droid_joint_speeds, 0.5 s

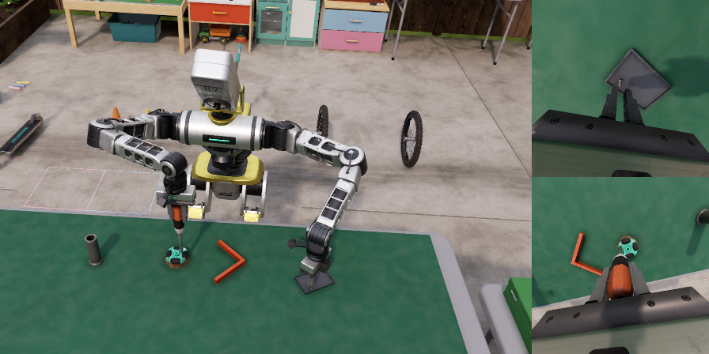R joints 114 26 -99 95 -68 90 -113, 432 -77 224, 0 0 -100, 1 -100 0, 30. L joints 105 57 -123 86 -80 70 -97, 478 367 45, 0 0 -100, -85 53 0, 12. Torso joints 319. Base. Camera 1525 248 1286, -78 -4 -62, -9 99 5

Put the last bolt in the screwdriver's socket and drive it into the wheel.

[0.00, 0.00, 0.00, 0.00, 0.00, 0.00, 0.00, 1.00, -0.04, -0.01, 0.00, 0.02, -0.02, -0.05, 0.07, 0.89, 0.000, 0.000, 0.000, 0.000]
